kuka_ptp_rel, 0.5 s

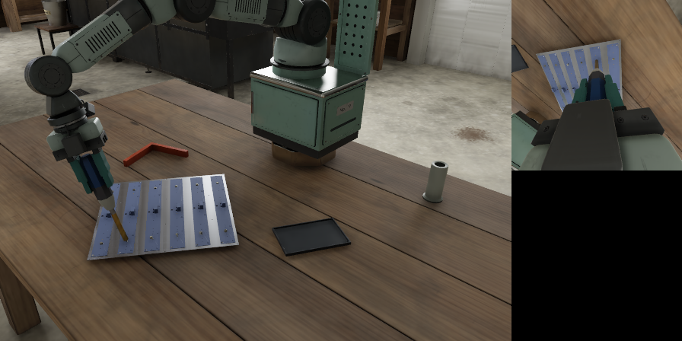R joints 5 70 1 46 14 73 -64, 633 -24 148, -13 26 -96, 79 -55 -26, 31. Camera 975 748 609, -63 -61 -48, -70 72 0

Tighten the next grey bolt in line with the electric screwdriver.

PTP_REL {A1 -3.11, A2 -5.32, A3 -1.81, A4 9.90, A5 -1.76, A6 -8.28, A7 1.69}
GRIP(0.0)
